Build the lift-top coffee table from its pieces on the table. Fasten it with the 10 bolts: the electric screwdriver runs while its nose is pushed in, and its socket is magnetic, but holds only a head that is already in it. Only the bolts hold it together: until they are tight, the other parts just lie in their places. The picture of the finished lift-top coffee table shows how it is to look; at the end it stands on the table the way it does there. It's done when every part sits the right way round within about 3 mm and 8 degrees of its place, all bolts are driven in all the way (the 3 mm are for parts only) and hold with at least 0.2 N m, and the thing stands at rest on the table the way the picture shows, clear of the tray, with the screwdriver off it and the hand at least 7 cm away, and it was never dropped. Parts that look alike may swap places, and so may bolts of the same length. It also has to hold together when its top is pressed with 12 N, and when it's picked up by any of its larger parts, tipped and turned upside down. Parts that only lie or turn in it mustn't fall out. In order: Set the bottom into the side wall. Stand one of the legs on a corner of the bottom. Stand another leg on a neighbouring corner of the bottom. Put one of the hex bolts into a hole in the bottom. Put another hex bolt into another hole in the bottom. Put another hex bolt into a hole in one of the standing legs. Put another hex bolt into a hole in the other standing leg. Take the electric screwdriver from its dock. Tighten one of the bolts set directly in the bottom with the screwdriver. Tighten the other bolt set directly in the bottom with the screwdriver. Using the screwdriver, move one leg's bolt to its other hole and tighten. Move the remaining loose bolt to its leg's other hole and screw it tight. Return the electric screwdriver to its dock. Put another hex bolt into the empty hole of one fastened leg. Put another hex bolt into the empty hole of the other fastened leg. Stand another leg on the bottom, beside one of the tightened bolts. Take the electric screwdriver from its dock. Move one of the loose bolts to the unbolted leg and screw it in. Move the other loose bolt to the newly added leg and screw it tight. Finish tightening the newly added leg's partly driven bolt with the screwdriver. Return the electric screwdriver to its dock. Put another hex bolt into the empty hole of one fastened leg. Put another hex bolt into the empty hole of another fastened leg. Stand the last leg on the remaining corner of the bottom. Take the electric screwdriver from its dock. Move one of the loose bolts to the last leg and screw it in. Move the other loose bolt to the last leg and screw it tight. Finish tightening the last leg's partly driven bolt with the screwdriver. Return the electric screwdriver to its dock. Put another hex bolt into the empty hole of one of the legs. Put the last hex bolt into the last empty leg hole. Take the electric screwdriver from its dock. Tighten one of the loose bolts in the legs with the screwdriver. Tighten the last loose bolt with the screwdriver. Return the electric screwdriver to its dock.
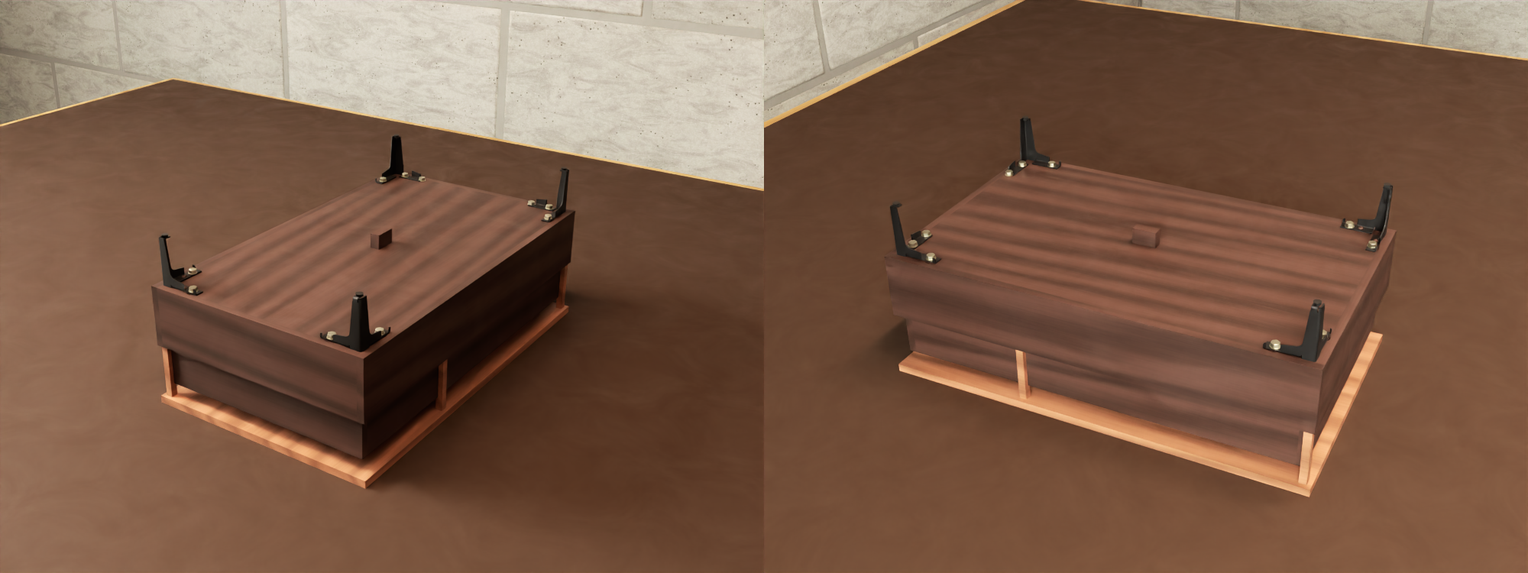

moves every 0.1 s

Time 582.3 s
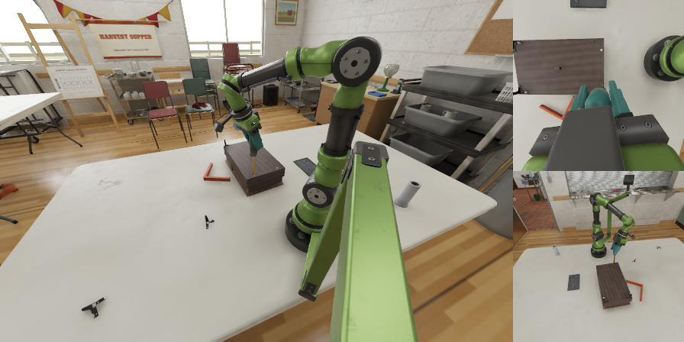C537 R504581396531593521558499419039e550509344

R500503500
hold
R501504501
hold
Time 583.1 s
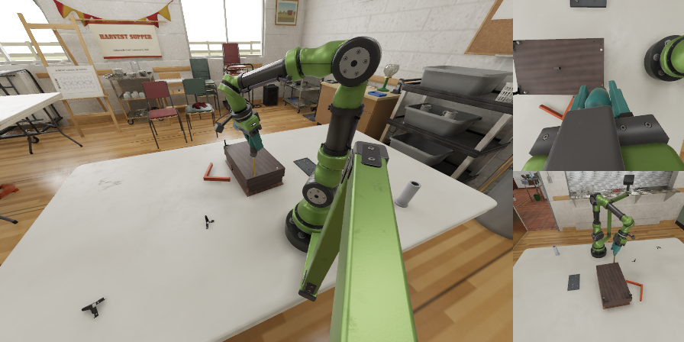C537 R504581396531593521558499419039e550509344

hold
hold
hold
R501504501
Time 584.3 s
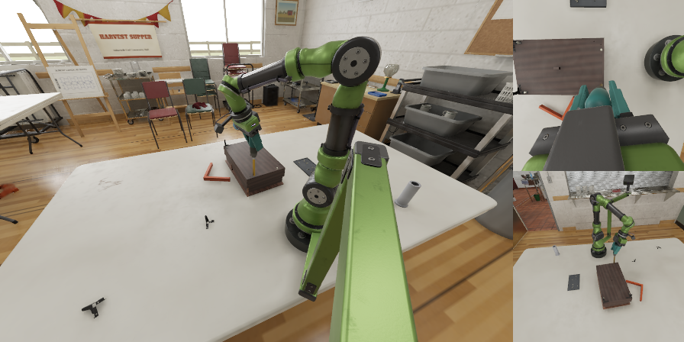C537 R504582396531593522558499419039e550509344

hold
hold
hold
hold
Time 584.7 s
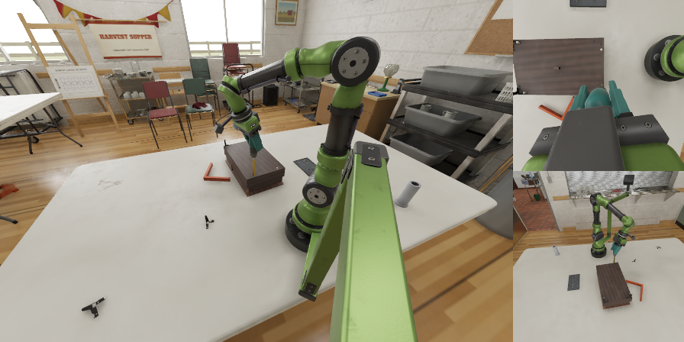C537 R504582396531593521558499419039e549509345

R501503500
hold
hold
R500504501
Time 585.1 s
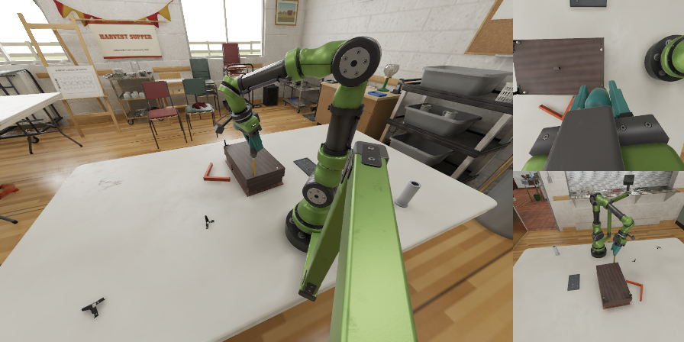C537 R504582396531593522558499419039e550509344

hold
hold
hold
hold
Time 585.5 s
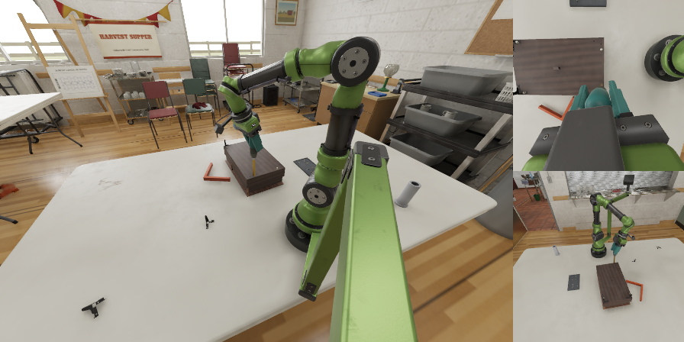C537 R504582396531593521558499419039e549509345

hold
hold
hold
hold
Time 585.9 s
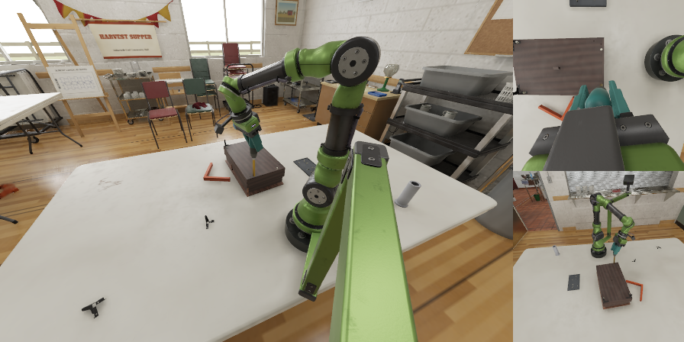C537 R504582396531593521558499419039e549509345

hold
hold
hold
R501503500
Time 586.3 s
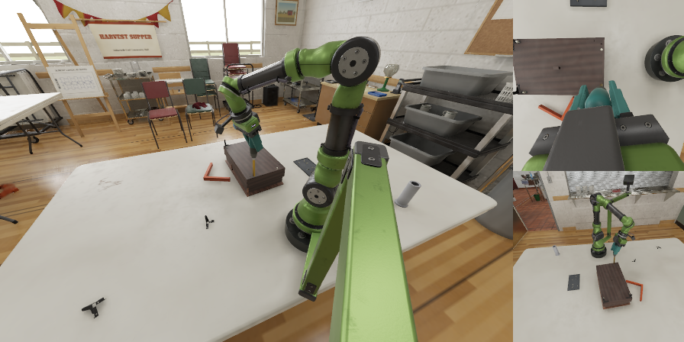C537 R504582396531593522559499419039e550509345

hold
hold
R500504500
hold
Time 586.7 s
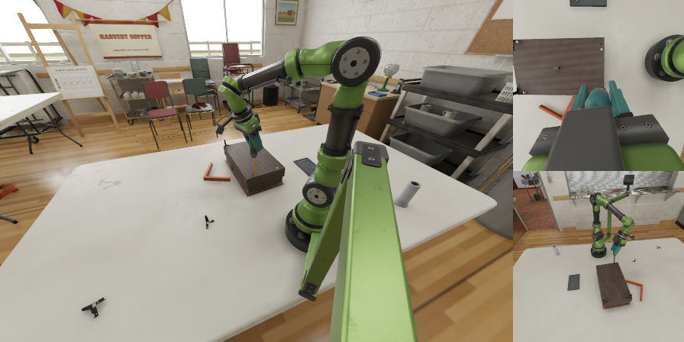C537 R504582396531593522559499419039e550509345

hold
hold
hold
hold
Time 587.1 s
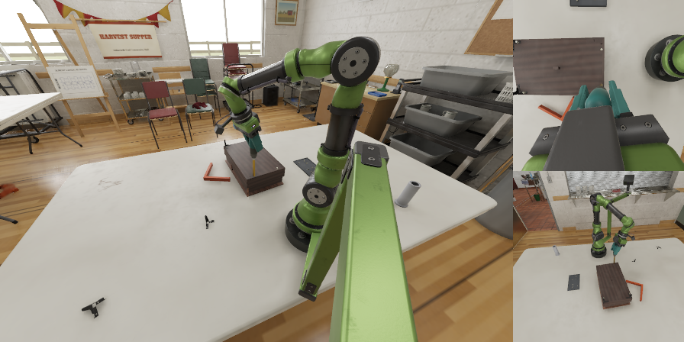C537 R504583396531593522559499419039e549509345

R501504500
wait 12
R500502501
R500500501
R500500501500497500500
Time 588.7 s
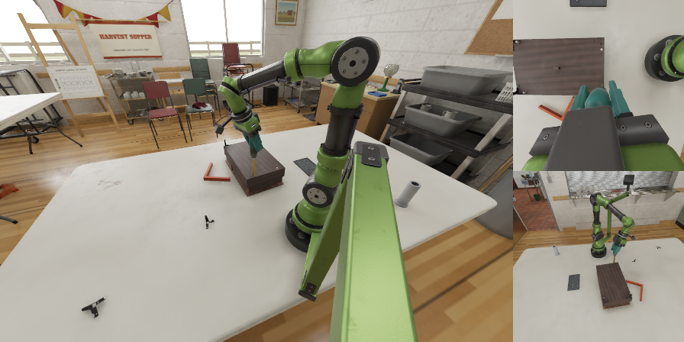C537 R504582396531593521558499419039e549509345

R500500501501494500500
R501500501
R501500500501500500500
R501500500
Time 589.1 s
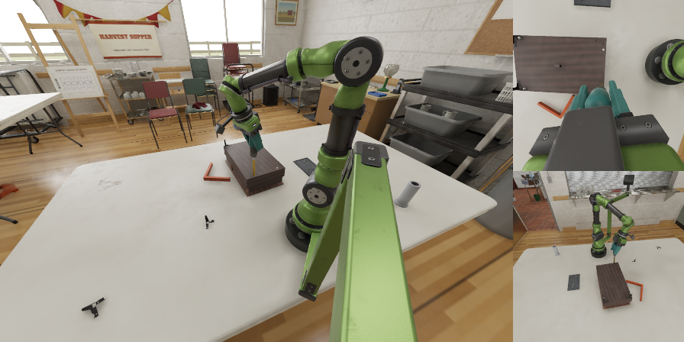C537 R504582396530593523562499422039e550509344

R501499500
R501498501
R501497501
R501496501
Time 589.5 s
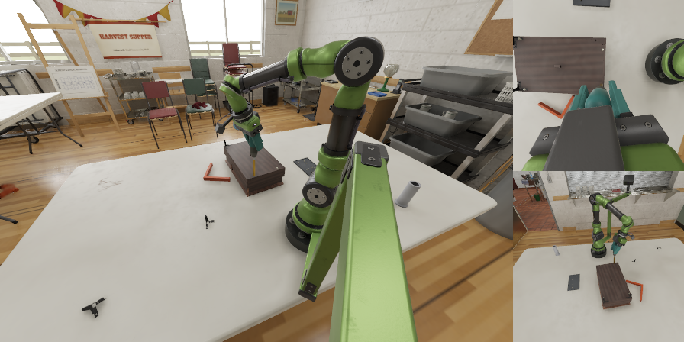C537 R504581396530593523562500421039e551509344

R500495501
hold
hold
hold
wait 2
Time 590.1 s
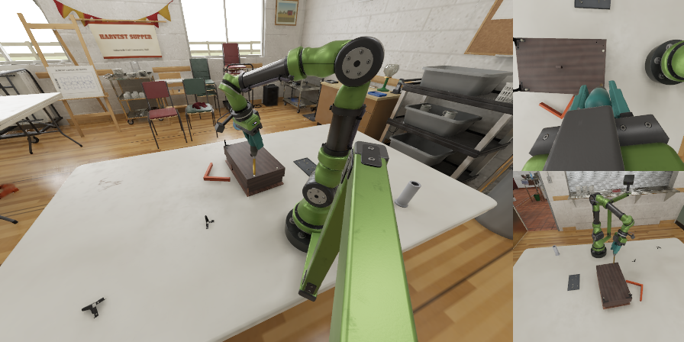C537 R504580397530592523562500421039e551509344

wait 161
R500498500
R500490500
R501483501
R506482505500498500500
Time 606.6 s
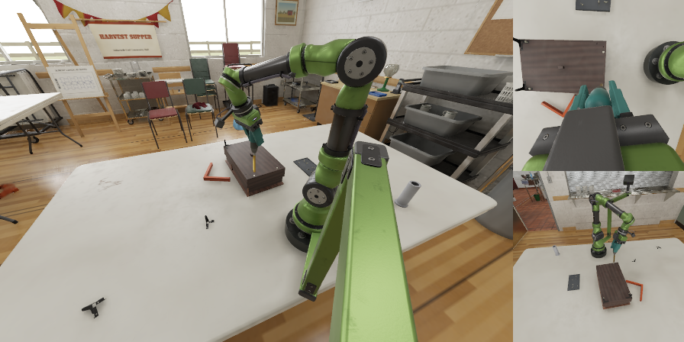C537 R504576397530592524562500422039e552509343

R514485511500496500500
R524492516500493500500
R532498520500491500500
R534501520500491500500
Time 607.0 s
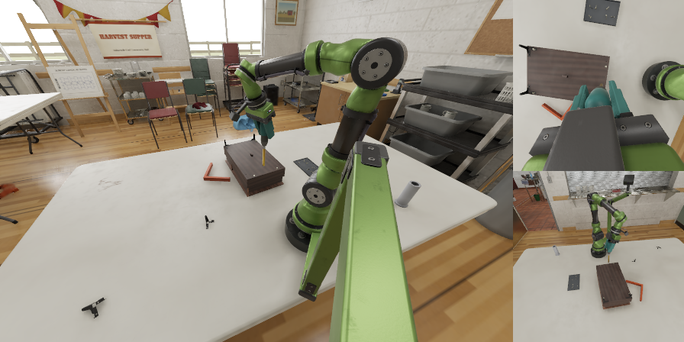C537 R516573404527593526570500429039e557509340

R531502517500491500500
R526502513500493499500
R519501510500495499500
R510500505500497500500
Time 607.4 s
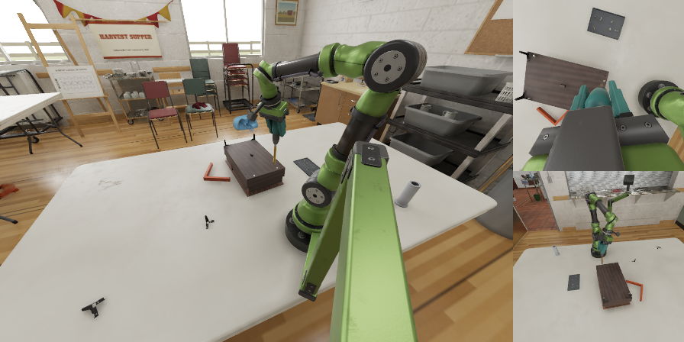C537 R525574409525592529577499436039e562510336

hold
R500499500
R500499500
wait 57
R503503499
